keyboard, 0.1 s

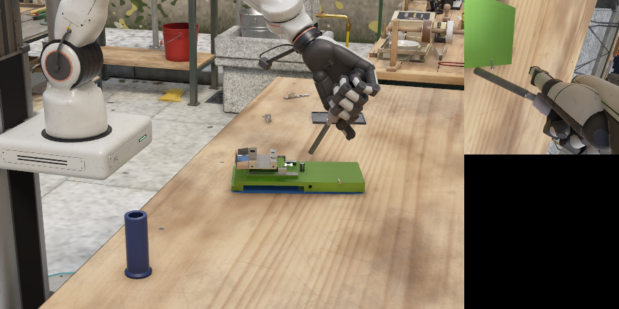R 228 477 1463, 5 58 -81, 89 35 30, 0, tips 94 135 113, 31 51 94, 8 50 80, -17 50 76, -40 58 88. Base. Camera 1415, 0 34 94, 100 0 0

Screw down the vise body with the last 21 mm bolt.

> a2 f4 s6 i1 e4 j1
